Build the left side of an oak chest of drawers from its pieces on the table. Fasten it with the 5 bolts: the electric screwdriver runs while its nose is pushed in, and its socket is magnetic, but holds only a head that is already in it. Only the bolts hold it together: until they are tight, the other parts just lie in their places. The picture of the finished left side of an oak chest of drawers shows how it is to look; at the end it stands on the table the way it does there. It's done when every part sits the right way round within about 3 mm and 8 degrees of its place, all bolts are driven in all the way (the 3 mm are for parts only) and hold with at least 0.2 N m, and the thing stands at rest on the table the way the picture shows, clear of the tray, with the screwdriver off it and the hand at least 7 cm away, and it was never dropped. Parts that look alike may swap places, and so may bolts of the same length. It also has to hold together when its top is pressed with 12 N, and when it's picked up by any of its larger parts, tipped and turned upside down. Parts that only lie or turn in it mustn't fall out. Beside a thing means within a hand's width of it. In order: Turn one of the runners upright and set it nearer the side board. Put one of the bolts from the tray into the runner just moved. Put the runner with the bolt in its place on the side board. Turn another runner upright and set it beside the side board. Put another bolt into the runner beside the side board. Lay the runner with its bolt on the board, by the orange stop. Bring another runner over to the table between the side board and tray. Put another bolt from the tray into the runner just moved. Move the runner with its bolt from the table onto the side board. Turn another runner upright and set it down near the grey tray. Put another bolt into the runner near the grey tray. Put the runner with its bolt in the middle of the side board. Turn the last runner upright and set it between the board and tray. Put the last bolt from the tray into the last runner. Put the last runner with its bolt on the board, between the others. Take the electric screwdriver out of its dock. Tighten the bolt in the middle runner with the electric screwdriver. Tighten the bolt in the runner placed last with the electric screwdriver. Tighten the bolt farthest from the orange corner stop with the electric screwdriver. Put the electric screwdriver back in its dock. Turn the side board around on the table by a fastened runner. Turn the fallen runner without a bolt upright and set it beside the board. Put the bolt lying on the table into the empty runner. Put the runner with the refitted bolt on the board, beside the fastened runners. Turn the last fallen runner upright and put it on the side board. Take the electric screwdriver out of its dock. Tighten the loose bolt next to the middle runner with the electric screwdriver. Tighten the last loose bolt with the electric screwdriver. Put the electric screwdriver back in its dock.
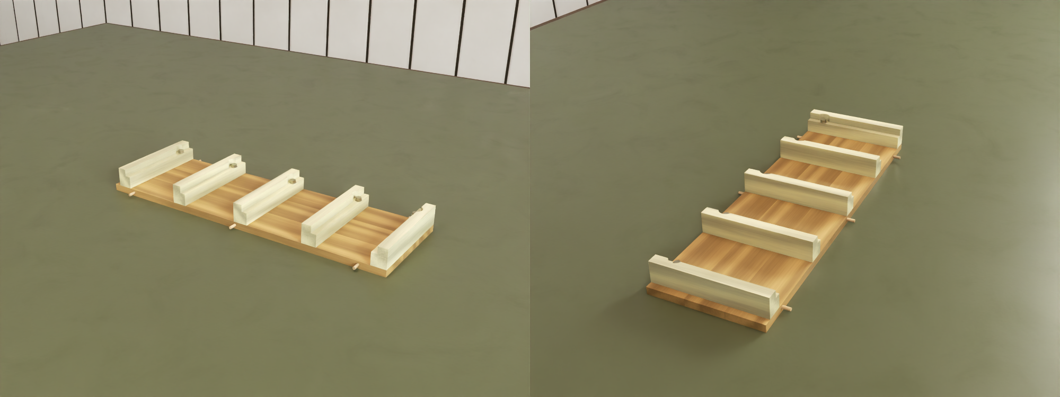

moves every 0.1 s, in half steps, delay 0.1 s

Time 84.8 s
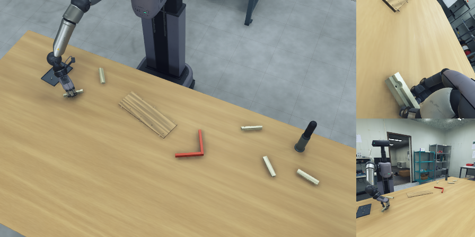C557 R356883538501600498551498414011t513526604i518550606m503548605r489544602e378798608

hold
hold
hold
hold
hold
hold
Rt498512496
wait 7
Rr501496498
R502492501
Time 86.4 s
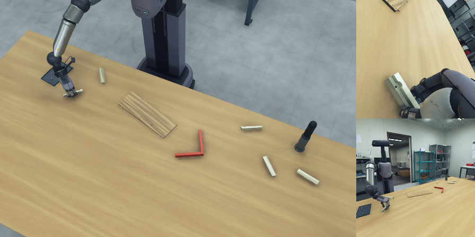C557 R356883538501600498551498414011t513526605i518550606m503548605r489545602e378798608

R502482501
R505468504500504500500
R512456507500512500500
R529450514500526500500r501497498
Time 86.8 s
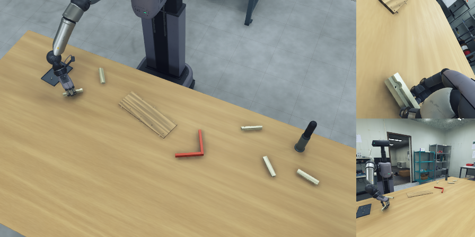C557 R356880538501600498549498413011t513526605i518550606m503548605r489544602e379794609

R550450523500538500500e528404526
R572456534502548501500
R592464541502556501500r500498499
R601476545502558501500
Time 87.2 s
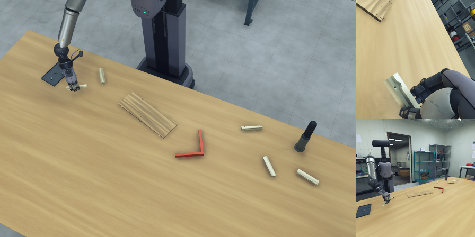C557 R366873542500600498526498404011t513526604i518550606m503548605r490545602e384778613

R604488548503558500500
R603494552503554500500e400496580
R599494551503552500500
R597490547499554502500
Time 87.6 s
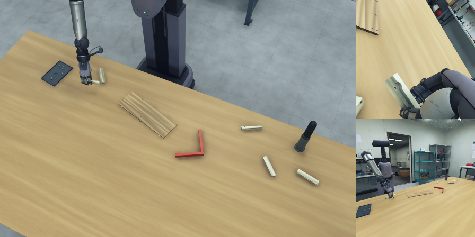C557 R383872551501600500495500400010t512526604i518550606m503548605r489545602e373774624

R601490545498558503500
R605498543498560503500
R603508542499558502500
R594516541500554500500t500512496
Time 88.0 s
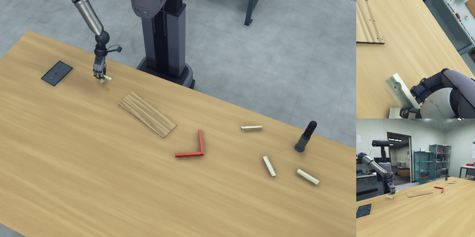C557 R399871559499600499463499407010t512526604i518550606m503548605r489545602e374776622

R584520541500550500500
R571524536500544500500
R559528532500538500500
R544530521500532500500
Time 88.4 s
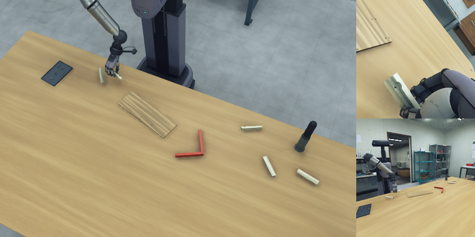C557 R413876566499600499438499421010t512526604i518550606m503548605r489545602e383779614

R530530513500524500500
R517530508500518500500
R509526504t500512497
R505522504
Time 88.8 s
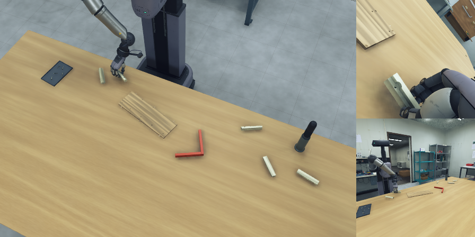C557 R416880567499600499431499428010t512526604i518550606m503548605r489545602e387782609

R502516501i499492497
R500512503
R499510502
Rt500506498i500496499m500499500r500498499
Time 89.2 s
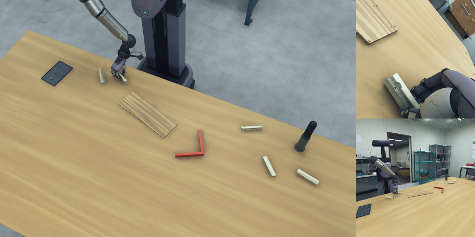C557 R416883567499600499431499428010t512526605i517549606m503548605r489545602e388784608

Rt500501500i501500500m500500501r500500501
Rt500499500i500502500m500502500r500502500
Rt500498500i500503500m500503500r500503500
Rt500497500i500504500m500504500r500504500
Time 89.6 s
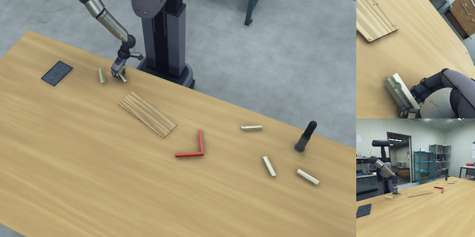C557 R416883567499600499431499428014t513524605i517552606m503550606r489547602e388784608

Rt500493500i500508500m500509500r500508499
Ri500508500m500509500r500512500
Rt500497500r500509500
Rr500506500
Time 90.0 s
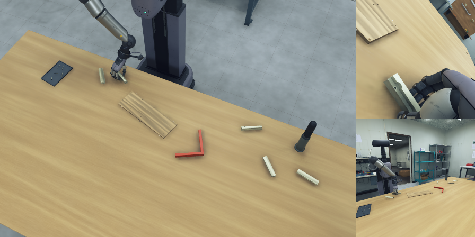C557 R416883567499600499431499428029t512518605i517560606m503560606r489559602e388784608

hold
hold
Ri500499500
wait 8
R503494500
R503488500
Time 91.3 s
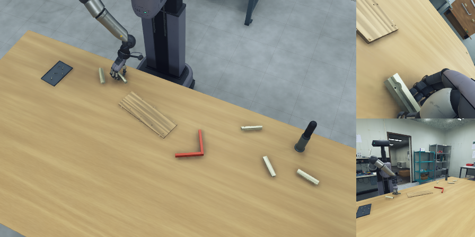C557 R416883567499600499431499428029t512518605i517560606m503560606r489560602e388784608

R502476501e493490510
R500468503
R499460502
R497460500
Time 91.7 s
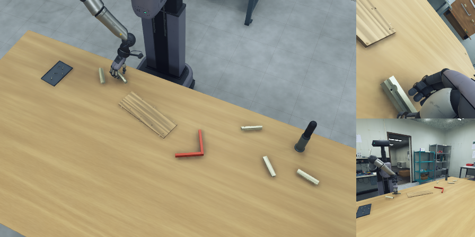C557 R416879567499600499431499428029t512518605i517560606m503560606r489560602e387782610

R500470500
hold
hold
hold
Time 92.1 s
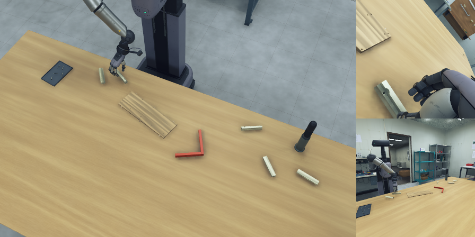C557 R416875567499600499431499428029t512518605i517560606m503560606r489560602e386779611

hold
R500500500
Ri500501500
Rt500496501i500505501m500496498r500499500
Rt500487501i498515501m501485487r501488494
Rt500478500i496523499m502478472r502478480
Rt501476498i496523497m502482466r502476464
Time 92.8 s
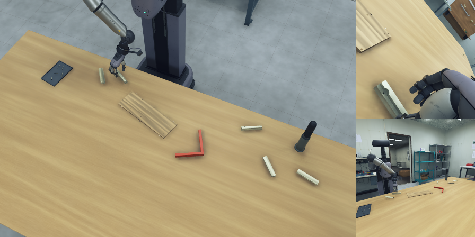C557 R415875567499600499431499428040t512507606i516574607m504545592r491548594e386779611

Rt500483497i497515497m501493474r500486464
Rm501498487r500495478
Rt500496499m500498494r501500489
Rm500500495r501500495
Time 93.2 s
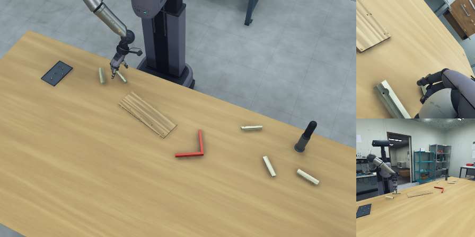C557 R415875567499600499431499428060t513490603i513589604m505536566r491533559e386779611

hold
Rm500501498r500500498
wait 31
R502498501t500502501i500498501
R499486502500498500500t500509501i500491500
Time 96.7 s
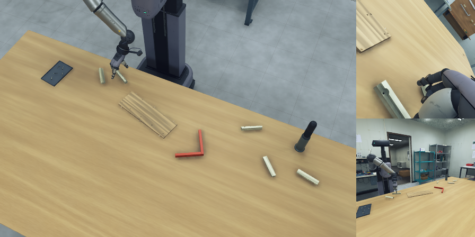C557 R415875567499600499431499428060t513490603i513588604m505537562r491534555e386779611

R494470501498494499500t500512496i500489496
R479454502497488498500t500512494i500488491
R462444504495484496500i500489487
R434442505496476495500i500489491e425470581
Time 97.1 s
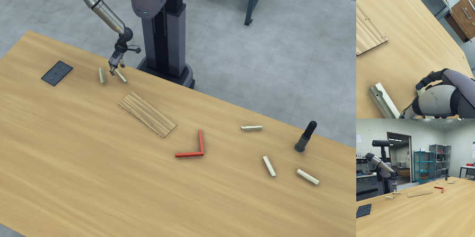C557 R413869567500600498435498424033t517509603i513572596m505537562r491534555e382775617

R408446509495470494500i501490495
R386456509493464492500t499495490i501490499
R373466510493462490500t499500488i502488500
R367478511493460490500t500509491i501489500
